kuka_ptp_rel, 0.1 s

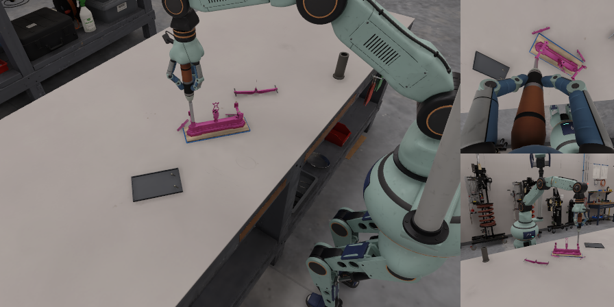R joints -16 43 55 -1 74 144, 603 173 229, -2 1 -100, -62 -79 0, 22, tips 0 -25 145, 15 7 144, -14 6 144. Torso joints 253. Base. Camera -13 787 836, 42 -55 -73, -80 -60 -1

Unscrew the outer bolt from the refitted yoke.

PTP_REL {A1 -0.06, A2 0.21, A3 -0.41, A4 -0.15, A5 0.32, A6 -9.94}
GRIP(7.3)
